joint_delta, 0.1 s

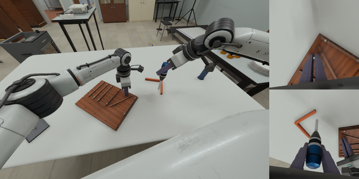R joints 96 83 -86 129 -99 68 -151, 461 -299 186, 51 18 -84, -33 94 0, 37. L joints 81 -11 -89 53 81 -86 145, 496 -98 31, 0 0 -100, -99 16 0, 6. Torso joints 293. Base. Head -20 50. Camera 143 -26 498, 60 -22 -77, -34 -94 0

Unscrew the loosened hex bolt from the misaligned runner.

R499501500501499499500490 L500501495504501505625515 T501 B500500500
